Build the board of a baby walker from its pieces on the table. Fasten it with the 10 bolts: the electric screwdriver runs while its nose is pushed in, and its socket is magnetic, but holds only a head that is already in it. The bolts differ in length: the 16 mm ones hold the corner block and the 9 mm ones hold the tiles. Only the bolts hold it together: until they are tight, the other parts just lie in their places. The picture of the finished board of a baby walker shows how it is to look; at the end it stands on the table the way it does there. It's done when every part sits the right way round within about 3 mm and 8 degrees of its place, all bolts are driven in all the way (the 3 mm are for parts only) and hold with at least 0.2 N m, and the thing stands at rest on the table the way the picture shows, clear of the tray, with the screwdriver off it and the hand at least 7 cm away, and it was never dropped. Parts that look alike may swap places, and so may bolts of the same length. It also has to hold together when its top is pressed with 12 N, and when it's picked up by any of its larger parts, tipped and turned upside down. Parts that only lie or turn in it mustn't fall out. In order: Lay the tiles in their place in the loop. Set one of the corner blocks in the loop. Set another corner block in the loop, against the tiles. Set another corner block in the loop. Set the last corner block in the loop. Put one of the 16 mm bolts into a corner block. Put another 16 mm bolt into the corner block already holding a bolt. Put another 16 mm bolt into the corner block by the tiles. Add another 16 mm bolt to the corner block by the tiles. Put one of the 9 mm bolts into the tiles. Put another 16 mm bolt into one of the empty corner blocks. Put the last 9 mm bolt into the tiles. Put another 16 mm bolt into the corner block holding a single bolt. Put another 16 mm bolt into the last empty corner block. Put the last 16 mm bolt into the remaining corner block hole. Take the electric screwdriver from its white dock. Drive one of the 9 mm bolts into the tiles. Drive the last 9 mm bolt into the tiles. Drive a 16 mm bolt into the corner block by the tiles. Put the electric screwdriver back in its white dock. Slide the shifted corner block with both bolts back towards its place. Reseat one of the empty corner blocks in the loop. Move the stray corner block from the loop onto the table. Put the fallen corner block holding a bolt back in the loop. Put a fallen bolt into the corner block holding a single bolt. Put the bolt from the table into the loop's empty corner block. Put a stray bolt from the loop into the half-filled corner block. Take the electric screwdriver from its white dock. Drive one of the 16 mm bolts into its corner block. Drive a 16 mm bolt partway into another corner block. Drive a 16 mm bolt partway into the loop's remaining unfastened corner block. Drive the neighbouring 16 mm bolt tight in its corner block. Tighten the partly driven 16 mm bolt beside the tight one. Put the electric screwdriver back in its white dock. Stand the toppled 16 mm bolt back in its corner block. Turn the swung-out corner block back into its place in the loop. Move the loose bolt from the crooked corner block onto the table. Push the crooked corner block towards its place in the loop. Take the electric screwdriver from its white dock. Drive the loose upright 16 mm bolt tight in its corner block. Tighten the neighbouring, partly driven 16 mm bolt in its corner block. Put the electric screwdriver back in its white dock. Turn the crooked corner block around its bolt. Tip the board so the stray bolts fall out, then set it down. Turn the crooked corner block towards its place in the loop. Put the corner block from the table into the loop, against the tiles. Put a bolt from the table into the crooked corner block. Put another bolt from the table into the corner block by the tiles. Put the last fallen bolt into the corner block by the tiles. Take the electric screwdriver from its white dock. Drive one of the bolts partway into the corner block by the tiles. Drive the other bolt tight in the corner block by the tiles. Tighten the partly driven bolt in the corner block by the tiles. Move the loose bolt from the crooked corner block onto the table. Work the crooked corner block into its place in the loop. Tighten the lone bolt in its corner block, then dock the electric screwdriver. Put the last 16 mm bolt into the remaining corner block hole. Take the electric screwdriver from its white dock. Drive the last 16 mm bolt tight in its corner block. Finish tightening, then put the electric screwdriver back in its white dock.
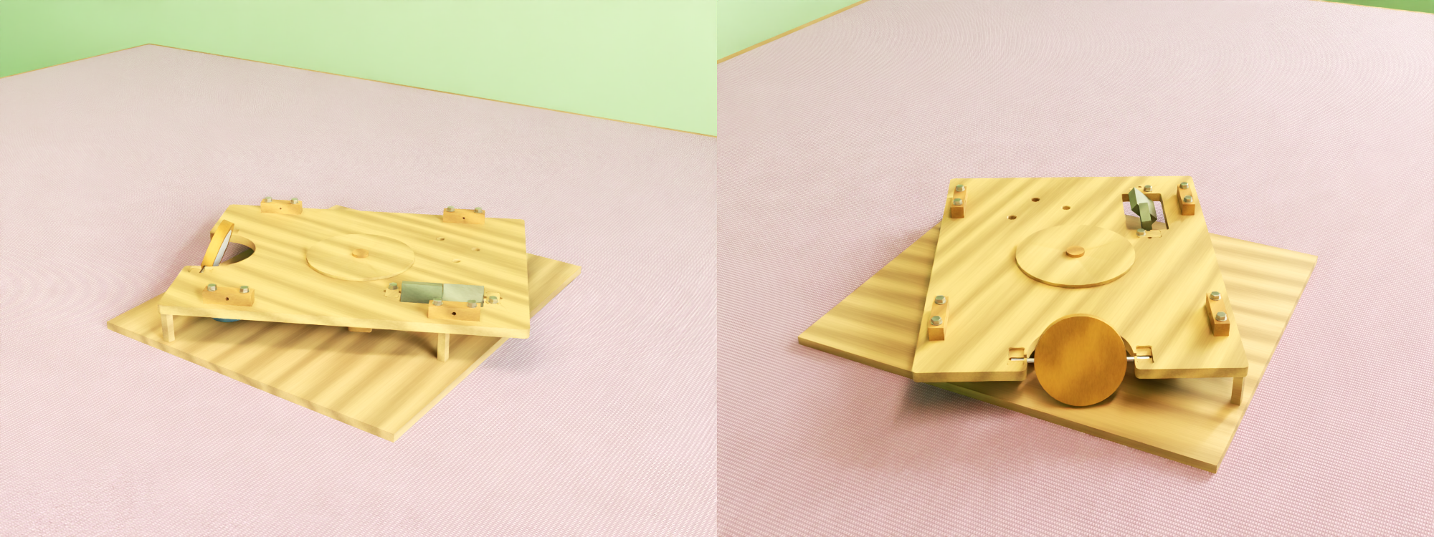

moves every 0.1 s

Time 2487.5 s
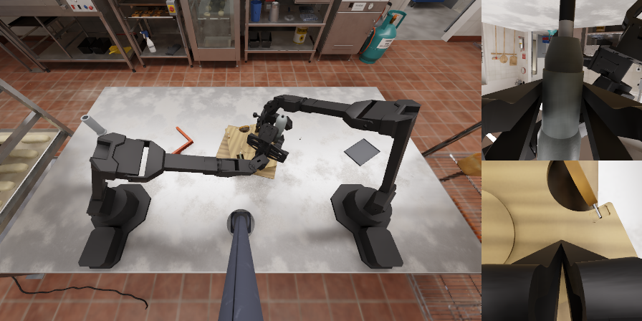C560 R516658375464593511518495598000 L537624344559519578420502560029 E500560

hold
L497505506498499499500
L498493503500500499500
L499479502501500497500
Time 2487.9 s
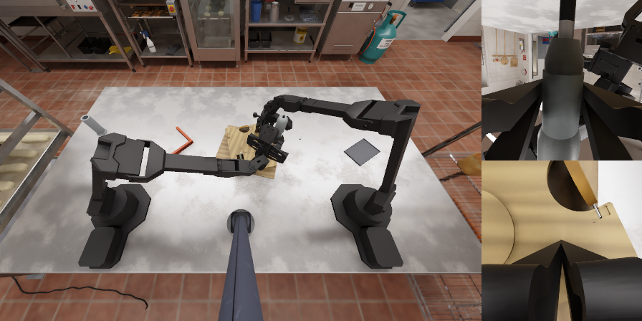C560 R516658375464593511518495598000 L536625345559519579420501560029 E500560

L501466499502500495500
L503457497502501493500
L504457495501501492500
L504457494
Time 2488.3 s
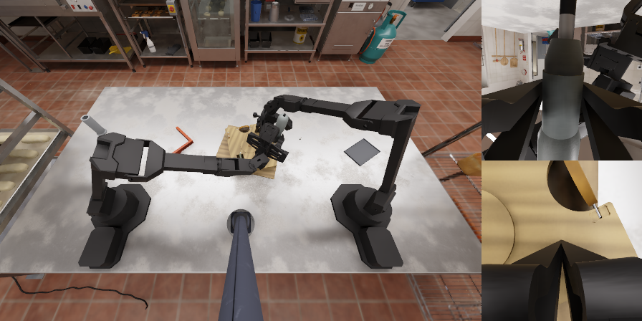C560 R516658375464593511518495598000 L536624345559519579420500560029 E500560

hold
hold
hold
hold
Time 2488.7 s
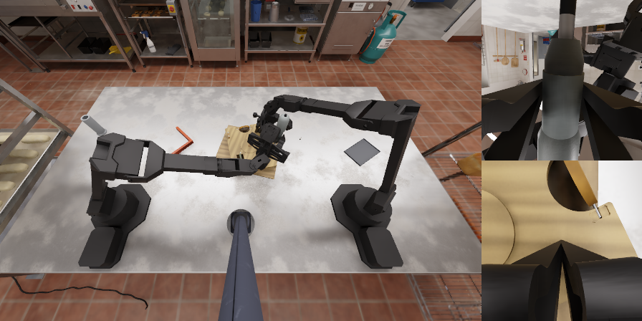C560 R516658375464593511518495598000 L537623344559519579420501560029 E500560

hold
hold
hold
hold
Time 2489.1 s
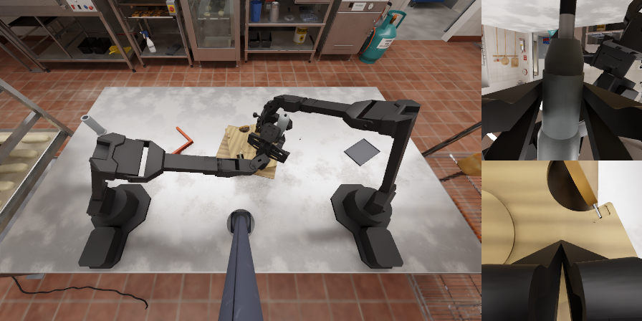C560 R516658375464593511518495598000 L537623344559519579420501560029 E500560

hold
hold
hold
hold
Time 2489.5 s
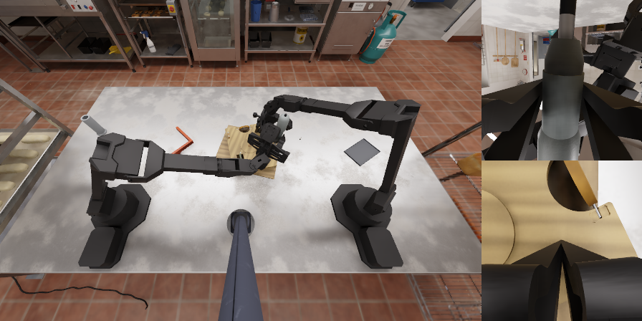C560 R516658375464593511518495598000 L537623344559519579420501560029 E500560

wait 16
L500462499
hold
hold
hold
hold
L500461500
L501459500
L501454500
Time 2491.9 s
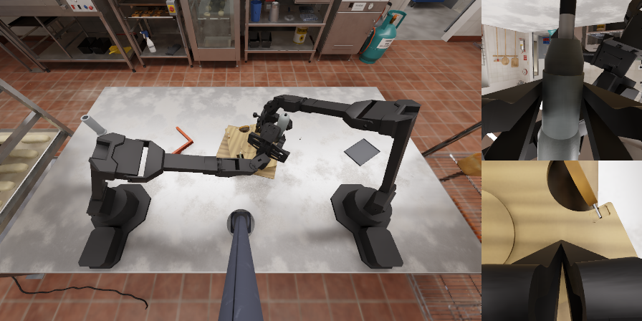C560 R516658375464593511518495598000 L537622344559519579420501560029 E500560

L500449500503500492500
L499446499503500491500
L499445499
L498446499
